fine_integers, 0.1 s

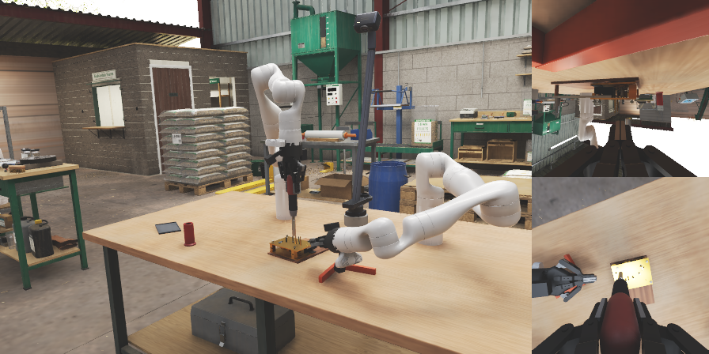R 464 13 1018, -1 0 -100, -33 -94 0, 35. L 482 111 846, -33 -90 -29, 94 -34 0, 0. Camera 1568 829 1297, -75 -63 -18, -64 77 -5
46436,1331,101754,30959,-5228,-85,3540,48203,11051,84589,17125,11957,-12700,0

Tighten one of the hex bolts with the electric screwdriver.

46397,2201,99958,30923,-5419,-110,2557,48203,11063,84593,17116,11960,-12694,0
